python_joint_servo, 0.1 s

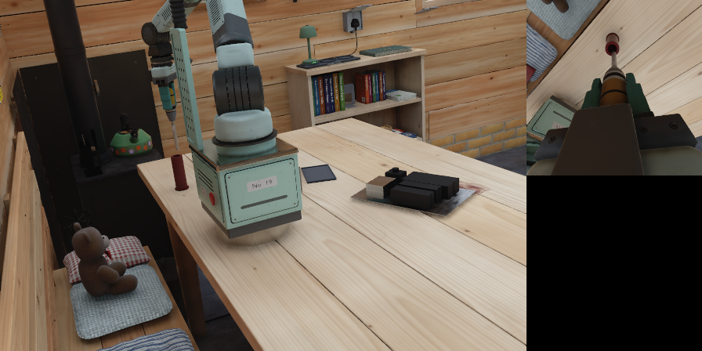R joints -69 36 42 97 -28 58 -27, -77 458 289, 0 -1 -100, 52 86 0, 36. Camera -417 -1296 622, 32 89 -33, 92 -37 -11
arm.servo_j([-1.209, 0.636, 0.741, 1.696, -0.496, 1.013, -0.477])
arm.gripper.move(0.036)

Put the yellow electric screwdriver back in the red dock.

arm.servo_j([-1.224, 0.645, 0.743, 1.688, -0.501, 1.013, -0.476])
arm.gripper.move(0.000)
